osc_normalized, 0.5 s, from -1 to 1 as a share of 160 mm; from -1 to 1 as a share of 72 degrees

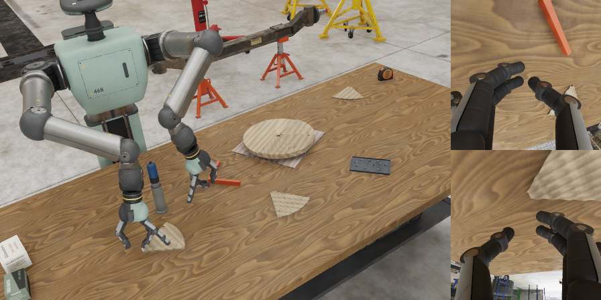R 639 -137 824, 23 -21 -95, 40 91 -11, 31, tips 0 -26 145, 23 24 147, 0 23 147, -23 102 129. L 517 185 854, -3 30 -95, -6 95 30, 6, tips 0 13 145, 23 -11 146, 0 -11 146, -23 -100 131. Base. Camera 1739 -252 1801, -78 33 -53, 45 89 -11

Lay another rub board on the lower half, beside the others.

[-0.150, -0.505, 0.087, -0.107, 0.205, 0.300, 0.87, 0.000, 0.035, -0.006, 0.000, -0.043, -0.005, 0.000, -0.041, -0.005, 0.000, 0.000, 0.000, 0.215, -0.297, -0.081, -0.001, 0.001, 0.039, 0.90, 0.000, 0.000, 0.000, 0.000, 0.000, 0.000, 0.000, 0.000, 0.000, 0.000, 0.000, 0.000, 0.000, 0.000, 0.000]
